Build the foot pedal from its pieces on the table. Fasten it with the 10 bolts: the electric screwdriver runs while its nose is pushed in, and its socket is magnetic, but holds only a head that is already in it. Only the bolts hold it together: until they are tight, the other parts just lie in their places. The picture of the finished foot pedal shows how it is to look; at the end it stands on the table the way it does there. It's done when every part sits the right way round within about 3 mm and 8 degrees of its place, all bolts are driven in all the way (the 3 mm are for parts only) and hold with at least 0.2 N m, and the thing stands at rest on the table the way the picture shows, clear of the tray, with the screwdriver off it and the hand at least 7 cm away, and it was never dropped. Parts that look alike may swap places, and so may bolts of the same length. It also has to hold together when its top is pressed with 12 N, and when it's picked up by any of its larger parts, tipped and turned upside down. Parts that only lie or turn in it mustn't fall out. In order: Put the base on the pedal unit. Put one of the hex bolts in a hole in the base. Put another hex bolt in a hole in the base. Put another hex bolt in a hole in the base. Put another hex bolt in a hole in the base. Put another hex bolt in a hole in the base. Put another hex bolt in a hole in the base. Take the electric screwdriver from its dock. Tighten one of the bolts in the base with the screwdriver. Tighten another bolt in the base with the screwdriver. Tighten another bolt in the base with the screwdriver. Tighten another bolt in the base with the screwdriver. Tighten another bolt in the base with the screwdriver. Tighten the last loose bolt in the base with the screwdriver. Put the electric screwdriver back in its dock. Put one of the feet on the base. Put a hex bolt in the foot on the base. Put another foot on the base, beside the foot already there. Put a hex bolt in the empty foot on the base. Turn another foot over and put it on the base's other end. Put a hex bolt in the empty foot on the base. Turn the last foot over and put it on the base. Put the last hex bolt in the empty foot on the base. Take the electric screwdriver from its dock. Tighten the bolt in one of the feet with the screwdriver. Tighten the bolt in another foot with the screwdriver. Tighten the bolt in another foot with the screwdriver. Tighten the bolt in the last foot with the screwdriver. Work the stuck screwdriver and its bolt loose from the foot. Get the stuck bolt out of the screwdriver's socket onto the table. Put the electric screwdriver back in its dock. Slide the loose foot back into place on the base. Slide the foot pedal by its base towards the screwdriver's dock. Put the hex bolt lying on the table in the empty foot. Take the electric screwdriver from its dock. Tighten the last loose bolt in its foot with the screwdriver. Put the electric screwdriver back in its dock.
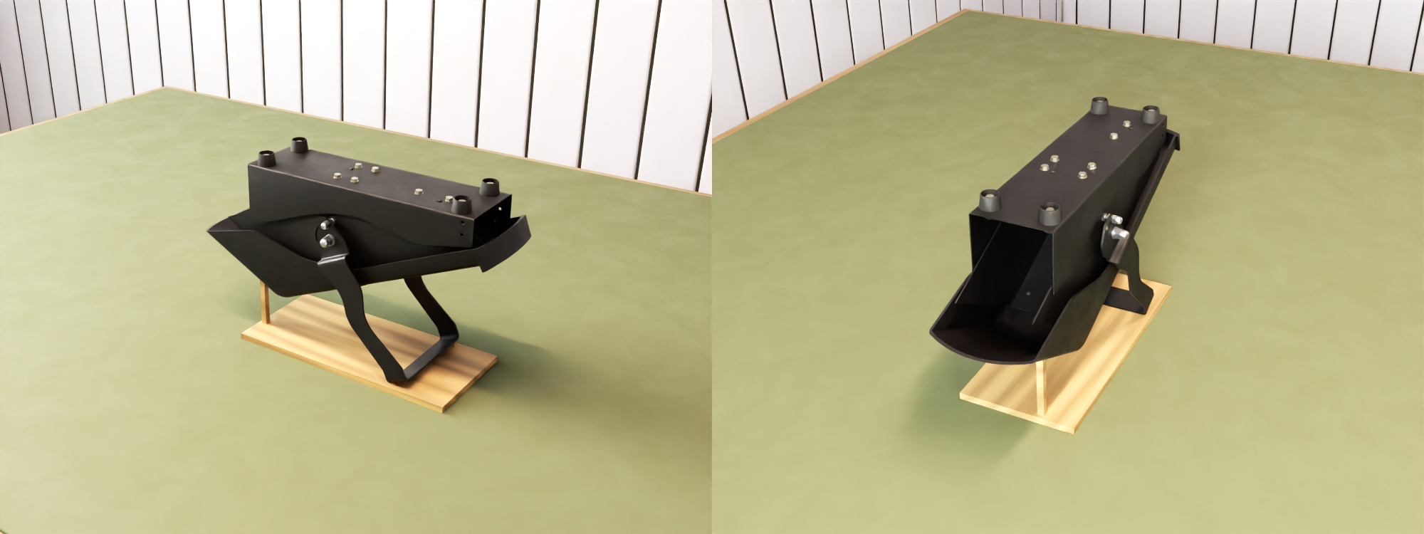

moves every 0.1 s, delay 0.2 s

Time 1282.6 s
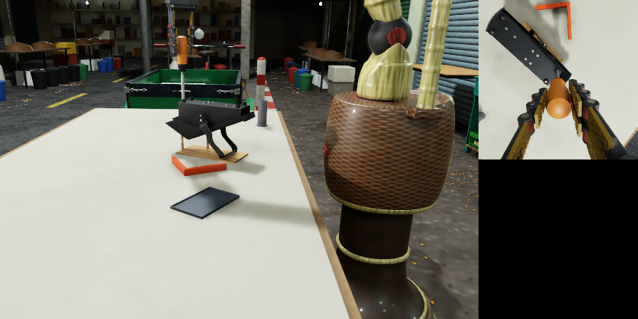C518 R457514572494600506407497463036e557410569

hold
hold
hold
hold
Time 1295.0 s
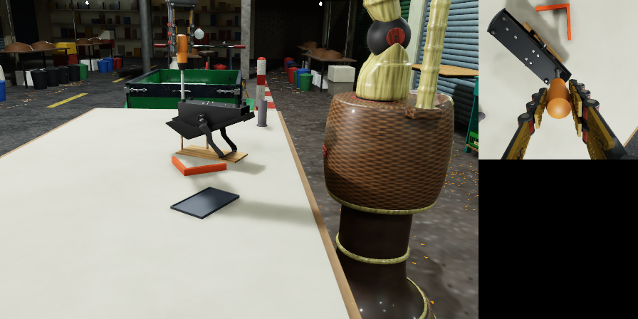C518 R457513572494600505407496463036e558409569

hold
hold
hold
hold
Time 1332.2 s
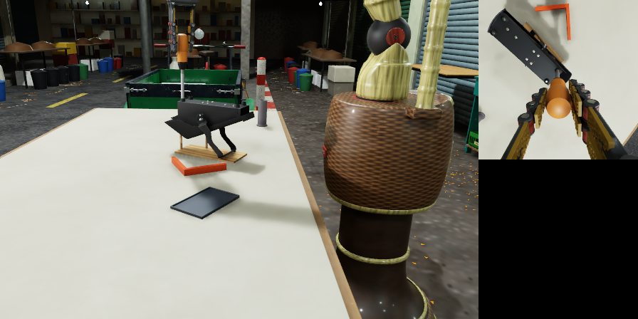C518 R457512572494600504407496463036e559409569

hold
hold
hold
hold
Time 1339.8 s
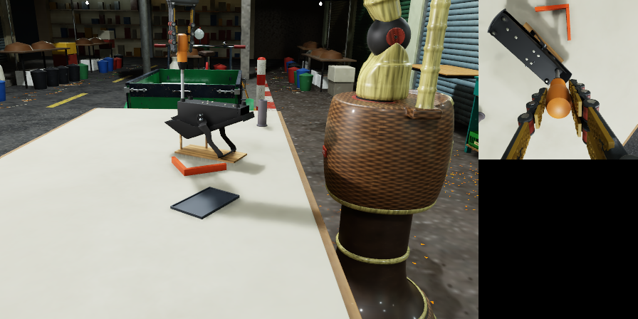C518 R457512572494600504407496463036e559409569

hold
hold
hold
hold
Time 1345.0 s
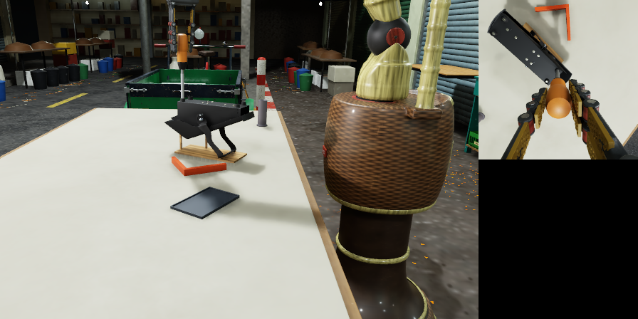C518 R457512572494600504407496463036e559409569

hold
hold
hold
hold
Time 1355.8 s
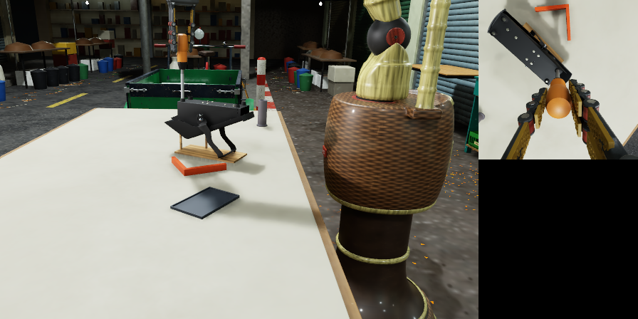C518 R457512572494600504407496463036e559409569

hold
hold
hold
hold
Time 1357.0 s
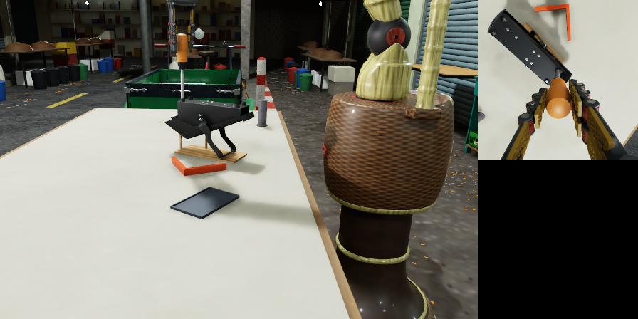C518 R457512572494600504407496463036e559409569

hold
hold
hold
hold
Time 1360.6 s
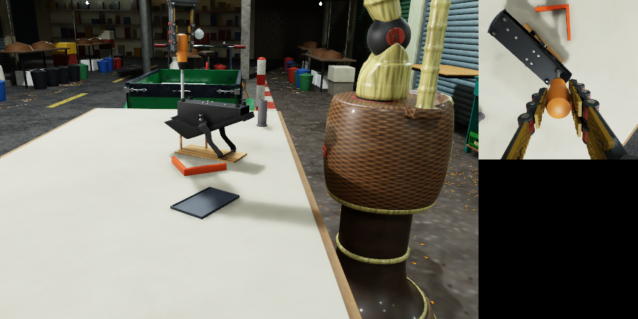C518 R457512572494600504407496463036e559409569

hold
hold
hold
hold
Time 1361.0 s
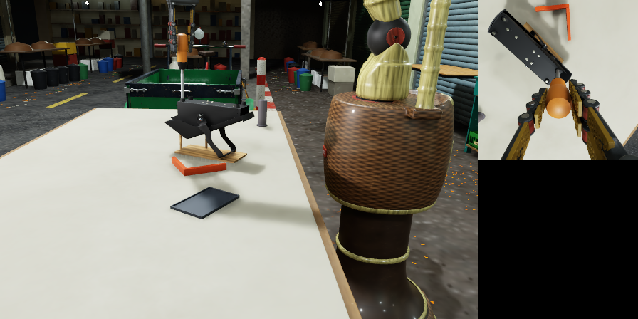C518 R457512572494600504407496463036e559409569

hold
hold
hold
hold
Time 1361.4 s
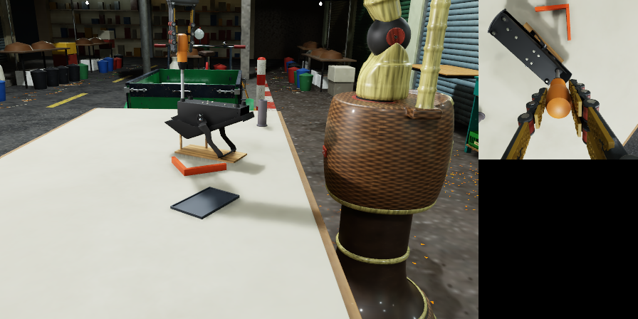C518 R457512572494600504407496463036e559409569

hold
hold
hold
hold
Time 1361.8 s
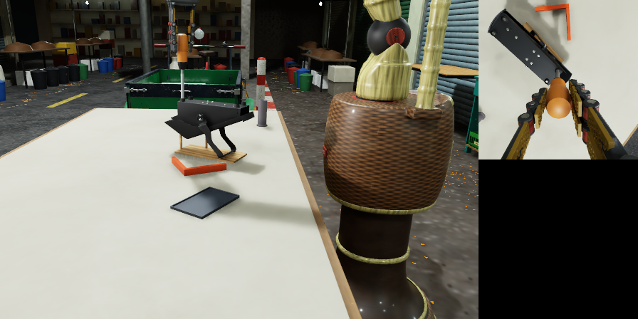C518 R457512572494600504407496463036e559409569

hold
hold
hold
hold
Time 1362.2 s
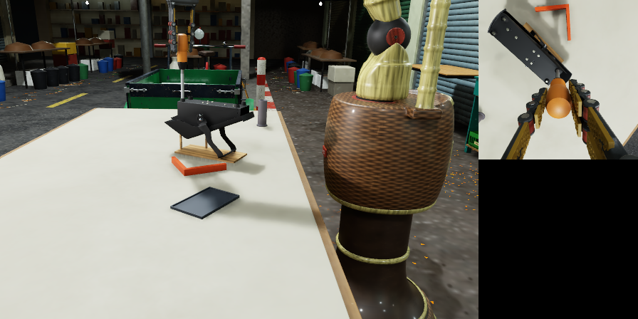C518 R457512572494600504407496463036e559409569

hold
hold
hold
hold
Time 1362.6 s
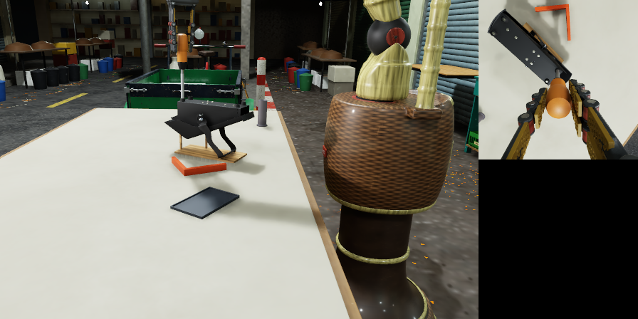C518 R457512572494600504407496463036e559409569

hold
hold
hold
hold
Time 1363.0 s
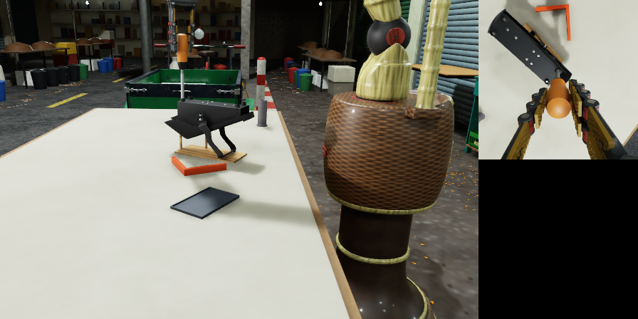C518 R457512572494600504407496463036e559409569

hold
hold
hold
hold
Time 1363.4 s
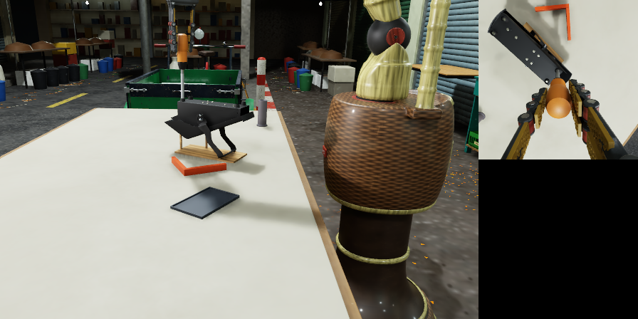C518 R457512572494600504407496463036e559409569

hold
hold
hold
hold
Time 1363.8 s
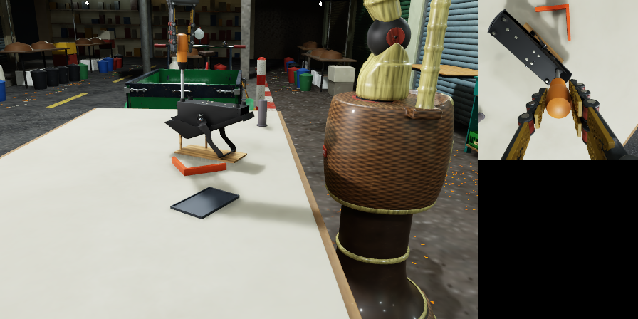C518 R457512572494600504407496463036e559409569

hold
hold
hold
hold
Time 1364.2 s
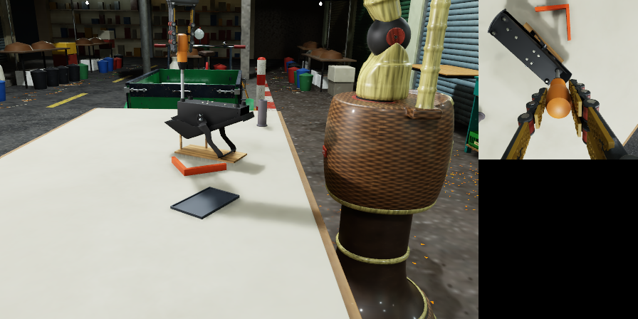C518 R457512572494600504407496463036e559409569

hold
hold
hold
hold
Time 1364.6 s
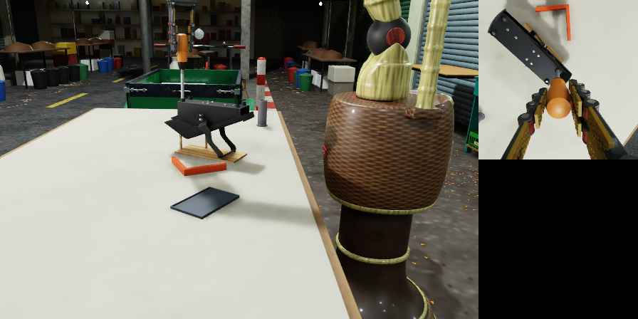C518 R457512572494600504407496463036e559409569

hold
hold
hold
hold
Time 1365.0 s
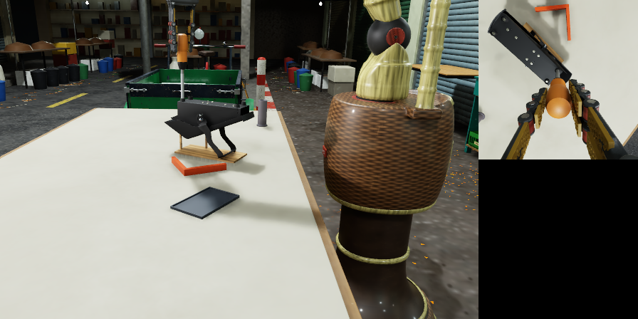C518 R457512572494600504407496463036e559409569

hold
hold
hold
hold
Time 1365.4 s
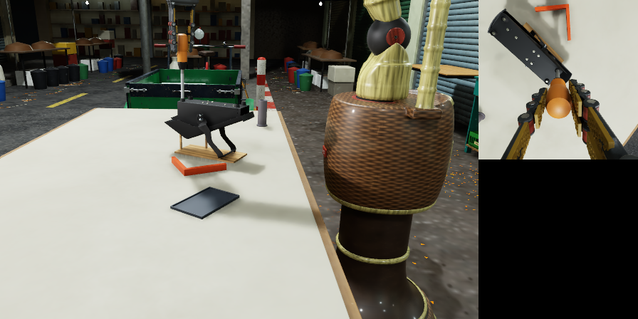C518 R457512572494600504407496463036e559409569

hold
hold
hold
hold
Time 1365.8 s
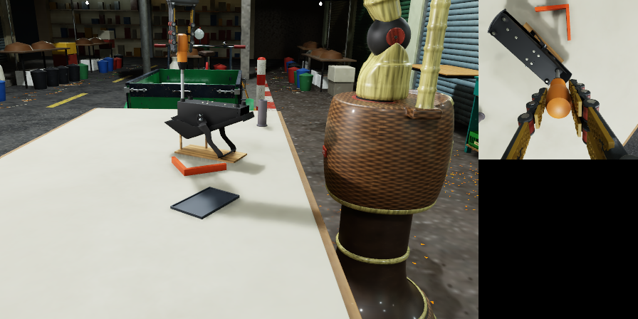C518 R457512572494600504407496463036e559409569

hold
hold
hold
hold
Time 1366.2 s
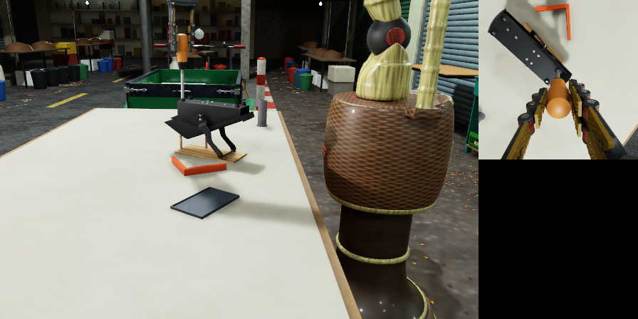C518 R457512572494600505407496463036e559409569

hold
hold
hold
hold
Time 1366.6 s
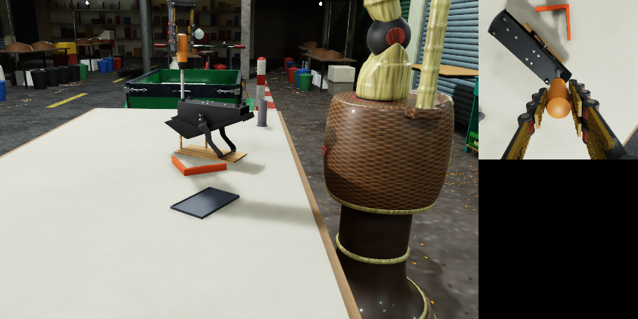C518 R457512572494600504407496463036e559409569

hold
hold
hold
hold
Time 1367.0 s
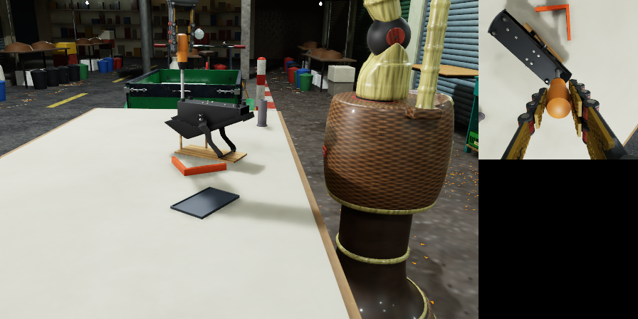C518 R457512572494600504407496463036e559409569

hold
hold
hold
hold
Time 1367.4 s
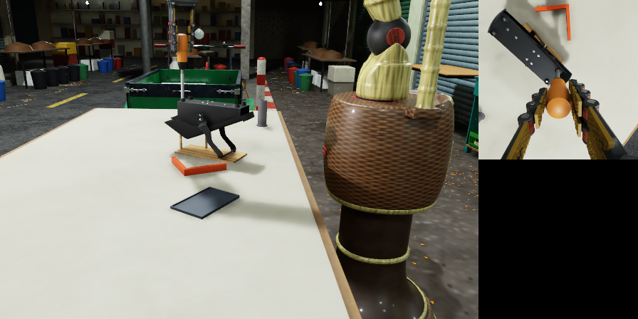C518 R457512572494600504407496463036e559409569

hold
hold
hold
hold
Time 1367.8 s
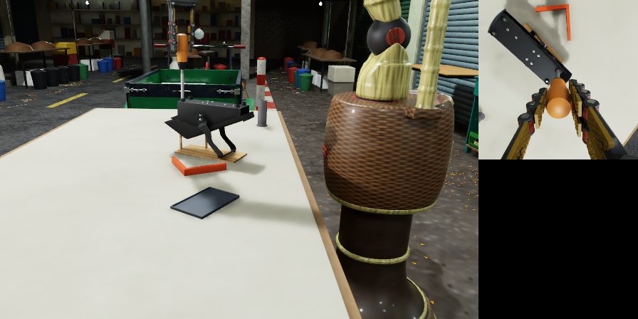C518 R457512572494600504407496463036e559409569

hold
hold
hold
hold
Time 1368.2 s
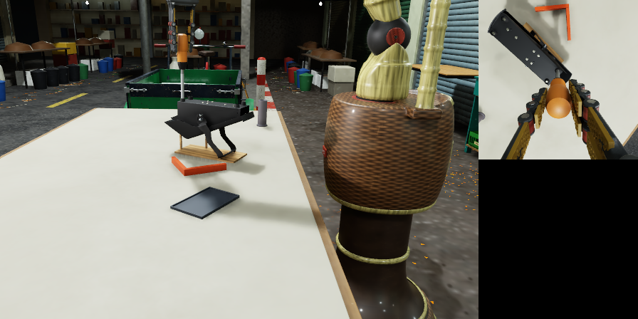C518 R457512572494600504407496463036e559409569

hold
hold
hold
hold
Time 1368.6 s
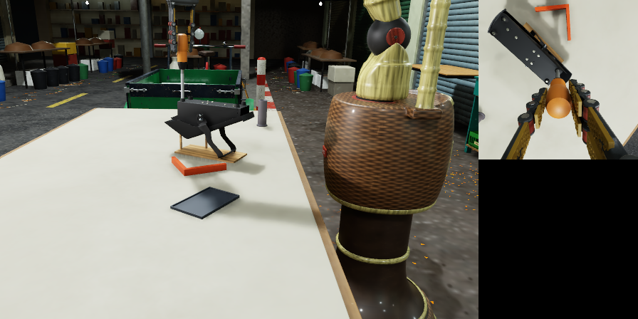C518 R457512572494600504407496463036e559409569

hold
hold
hold
hold
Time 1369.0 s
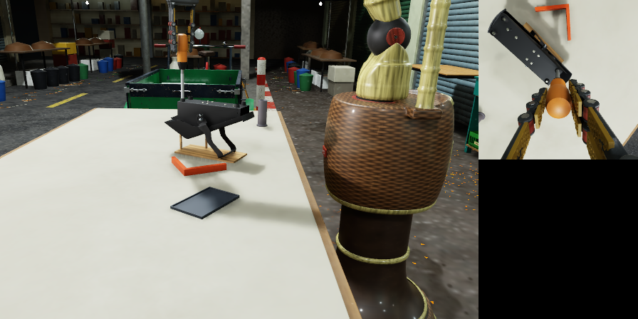C518 R457512572494600504407496463036e559409569

hold
hold
hold
hold
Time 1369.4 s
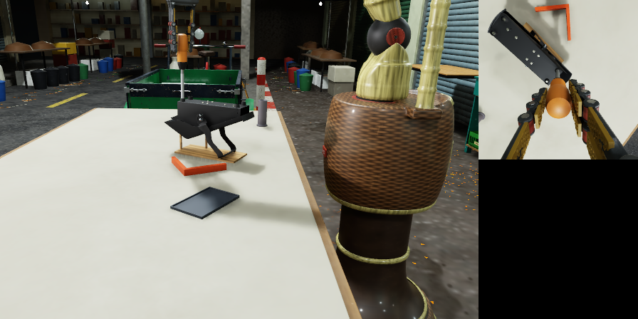C518 R457512572494600504407496463036e559409569

hold
hold
hold
hold
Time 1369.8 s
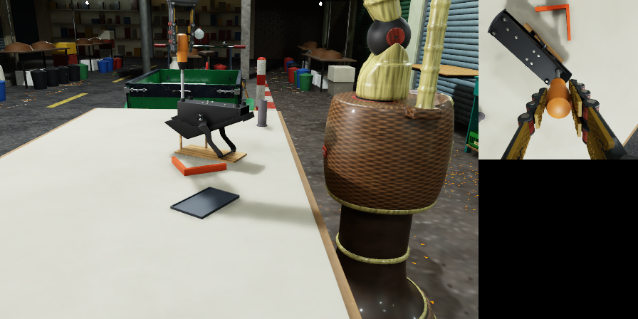C518 R457512572494600504407496463036e559409569

hold
hold
hold
hold
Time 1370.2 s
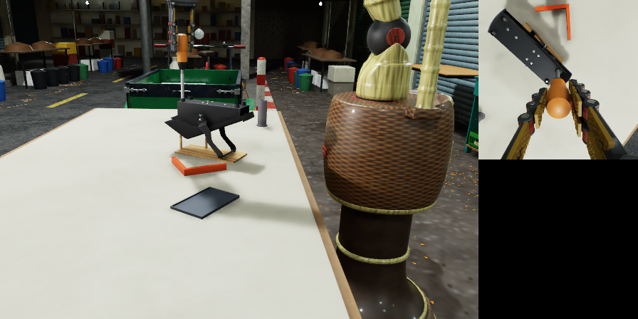C518 R457512572494600504407496463036e559409569

hold
hold
hold
hold
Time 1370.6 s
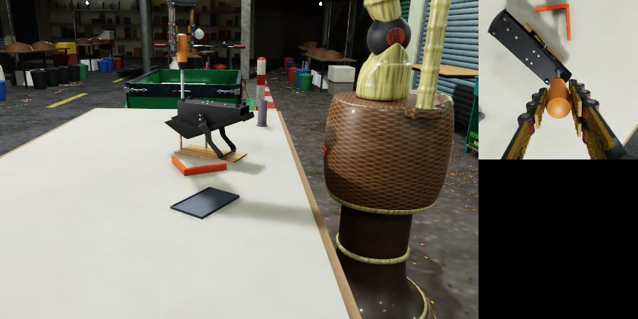C518 R457512572494600504407496463036e559409569

hold
hold
hold
hold
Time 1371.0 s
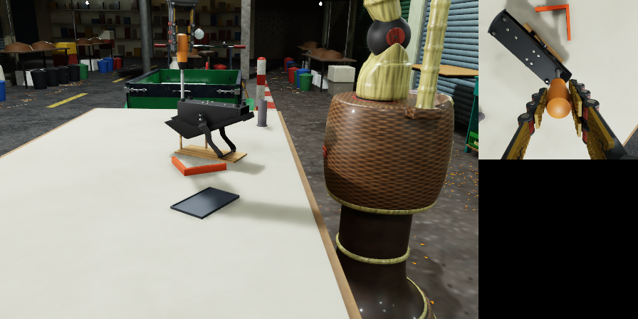C518 R457512572494600504407496463036e559409569

hold
hold
hold
hold
